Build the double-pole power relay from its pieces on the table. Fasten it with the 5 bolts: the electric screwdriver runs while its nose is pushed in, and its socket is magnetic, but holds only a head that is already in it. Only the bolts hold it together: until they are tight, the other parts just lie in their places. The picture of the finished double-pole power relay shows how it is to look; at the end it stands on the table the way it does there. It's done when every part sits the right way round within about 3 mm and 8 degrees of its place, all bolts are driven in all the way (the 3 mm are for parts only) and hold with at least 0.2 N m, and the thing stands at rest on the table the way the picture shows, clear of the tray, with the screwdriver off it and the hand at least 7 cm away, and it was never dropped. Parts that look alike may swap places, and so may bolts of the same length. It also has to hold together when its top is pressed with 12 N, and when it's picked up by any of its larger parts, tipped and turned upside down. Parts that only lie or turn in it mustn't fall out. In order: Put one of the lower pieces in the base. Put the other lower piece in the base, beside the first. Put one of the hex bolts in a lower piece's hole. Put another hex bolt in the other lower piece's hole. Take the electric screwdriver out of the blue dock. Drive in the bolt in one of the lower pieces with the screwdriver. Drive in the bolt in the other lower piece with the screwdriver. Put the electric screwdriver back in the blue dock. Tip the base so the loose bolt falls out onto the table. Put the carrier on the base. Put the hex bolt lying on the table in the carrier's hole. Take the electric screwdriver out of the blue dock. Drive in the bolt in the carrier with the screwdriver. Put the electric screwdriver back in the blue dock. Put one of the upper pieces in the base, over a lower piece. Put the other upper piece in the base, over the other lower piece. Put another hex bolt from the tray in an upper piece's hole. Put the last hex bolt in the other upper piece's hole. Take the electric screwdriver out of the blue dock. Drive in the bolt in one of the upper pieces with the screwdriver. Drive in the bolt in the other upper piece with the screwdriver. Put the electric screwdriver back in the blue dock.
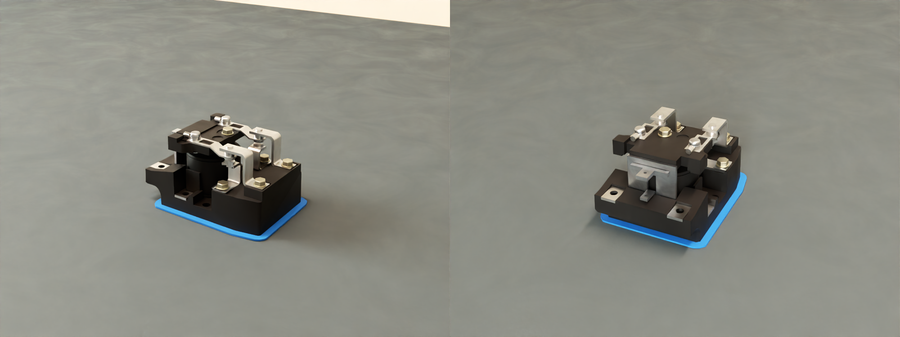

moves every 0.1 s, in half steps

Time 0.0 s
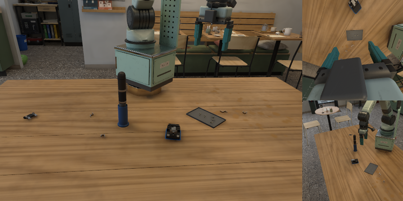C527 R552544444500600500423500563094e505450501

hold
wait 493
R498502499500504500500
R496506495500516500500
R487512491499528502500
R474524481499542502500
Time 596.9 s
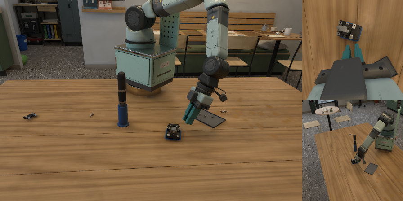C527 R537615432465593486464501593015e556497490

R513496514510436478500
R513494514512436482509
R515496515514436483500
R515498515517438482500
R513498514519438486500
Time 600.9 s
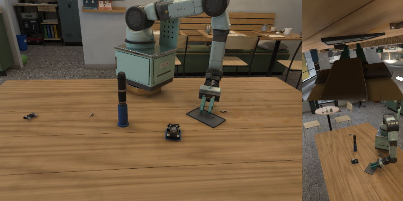C527 R562620459469550419594500465024e567510501

hold
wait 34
R500502500500500500490
R500504500500498500500
R500506500
R499508502
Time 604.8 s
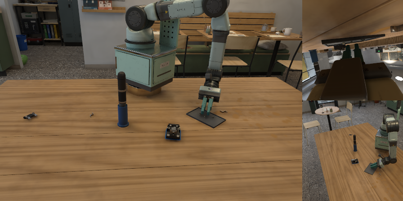C527 R562621459470550419594500465014e567511501

R500508500500498500500
R500508500
R500506500
R502504501
hold
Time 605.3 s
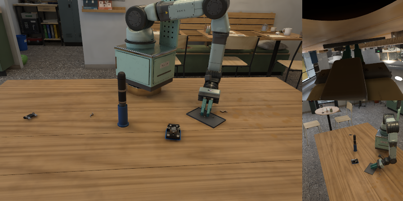C527 R562622460471550418594500466014e568513501

R500502500
hold
hold
R500502500
hold
R500504500
R500500500
hold
hold
hold
hold
hold
hold
R500502500
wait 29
R500500500
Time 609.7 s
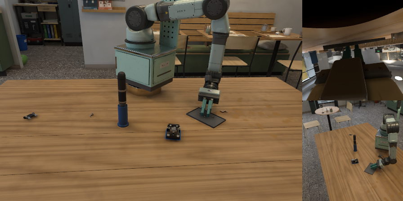C527 R562623459471550418594500466014e568513501

R499498502
R501498503
hold
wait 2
R500502500
hold
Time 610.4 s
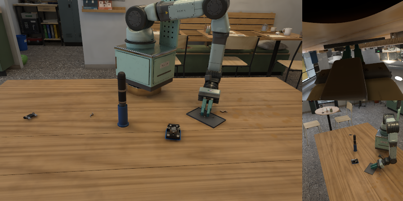C527 R562623460471550418594500466014e568513501

hold
hold
hold
hold
hold
hold
hold
hold
hold
hold
hold
hold
hold
hold
hold
hold
hold
hold
hold
hold
hold
hold
hold
hold
hold
hold
hold
hold
hold
hold
R500500500500500500486
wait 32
R500498500
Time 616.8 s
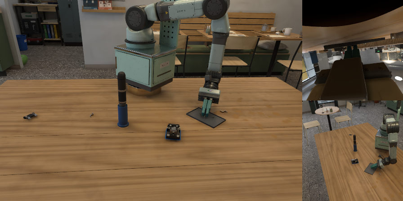C527 R562623460471550418594500466006e568513502

R500486500
R497470496502502501500
R493456492508506498500
R487452486515514494500
R480448478522522489500
